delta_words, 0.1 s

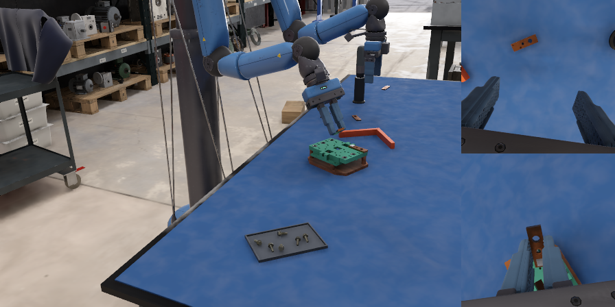R 252 429 1141, 30 82 -48, -95 21 -22, 16. L 467 409 1583, 0 100 0, 49 0 87, 94. Base. Camera 559, -2 39 92, 100 6 0

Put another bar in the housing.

R right 21 down 11 away 14 tipaway 8 ccw 11 tipleft 9 close 16 L right 0 B500500500
